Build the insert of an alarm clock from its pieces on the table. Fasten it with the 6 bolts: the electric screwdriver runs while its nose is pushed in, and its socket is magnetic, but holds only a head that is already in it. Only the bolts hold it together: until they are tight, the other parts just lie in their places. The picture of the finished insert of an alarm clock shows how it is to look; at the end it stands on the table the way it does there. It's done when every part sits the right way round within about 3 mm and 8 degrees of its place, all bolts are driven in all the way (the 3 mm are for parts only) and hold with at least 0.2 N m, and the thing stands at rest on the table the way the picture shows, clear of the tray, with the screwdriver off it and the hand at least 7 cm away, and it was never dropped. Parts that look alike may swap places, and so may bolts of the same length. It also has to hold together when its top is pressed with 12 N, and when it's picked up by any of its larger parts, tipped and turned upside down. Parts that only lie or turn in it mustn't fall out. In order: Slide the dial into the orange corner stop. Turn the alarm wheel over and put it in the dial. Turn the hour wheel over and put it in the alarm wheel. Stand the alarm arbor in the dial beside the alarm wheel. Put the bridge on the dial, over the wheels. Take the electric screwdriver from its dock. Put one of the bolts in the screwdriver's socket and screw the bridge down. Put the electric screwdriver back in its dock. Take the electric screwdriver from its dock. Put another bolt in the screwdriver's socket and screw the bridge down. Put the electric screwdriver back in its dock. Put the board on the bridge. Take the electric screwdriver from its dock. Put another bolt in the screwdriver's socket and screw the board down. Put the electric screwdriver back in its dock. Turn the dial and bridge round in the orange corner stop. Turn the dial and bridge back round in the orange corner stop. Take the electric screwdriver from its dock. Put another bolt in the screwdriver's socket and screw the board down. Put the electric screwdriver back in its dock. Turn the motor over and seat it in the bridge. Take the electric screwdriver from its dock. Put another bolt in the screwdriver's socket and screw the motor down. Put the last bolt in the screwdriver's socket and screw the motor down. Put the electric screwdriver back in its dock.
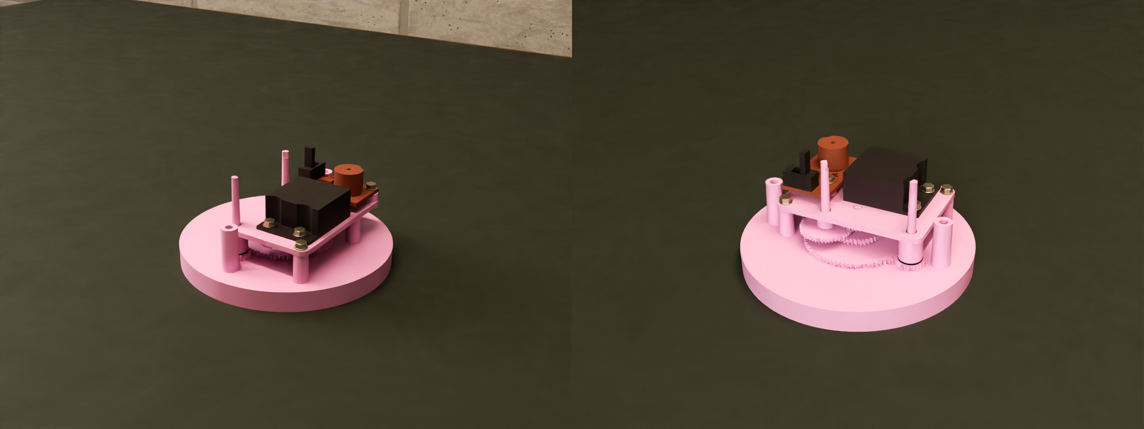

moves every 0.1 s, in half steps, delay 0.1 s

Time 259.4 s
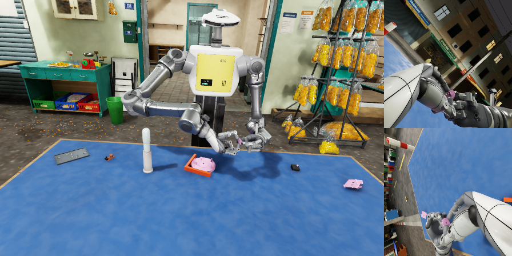C526 R554606449596498529518584449008t517534622i518568623m507548570r489546562e430586502 L557607447406493467467523591007t517466622i518433624m507452569r489454562e613639572

Rt500505499 Lt501496499
hold
Rt500505498
Rt500505498 Lt501496499
Rt500505499 Lt501496499
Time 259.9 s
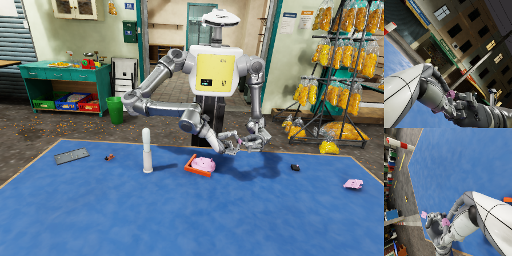C526 R554606449596498529518584449008t517534622i518567623m507548570r489546562e430586502 L557607447406493467467523591007t517466622i518433624m507452569r489454562e613639572

Rt500505499 Lt501496499
Rt500505499 Lt501496499
Lt501496499
Rt500505498 Lt501496499
Rt500505498 Lt501496499
